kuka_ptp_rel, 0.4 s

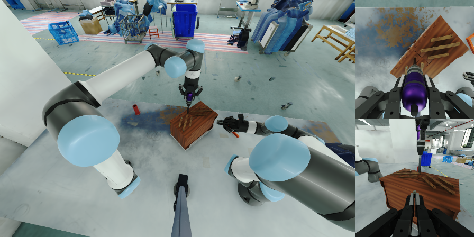R joints -31 -17 139 56 22 22, 387 -199 234, 18 97 -15, 98 -18 0, 2. L joints 32 8 79 86 90 32, 452 19 365, -1 1 -100, 0 -100 -1, 36. Camera -87 11 856, 60 9 -80, 15 -99 0

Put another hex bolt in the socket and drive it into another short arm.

R: GRIP(1.3)
L: PTP_REL {A1 0.00, A2 0.04, A3 -0.44, A4 -0.40, A5 0.00, A6 0.00}
L: GRIP(25.7)
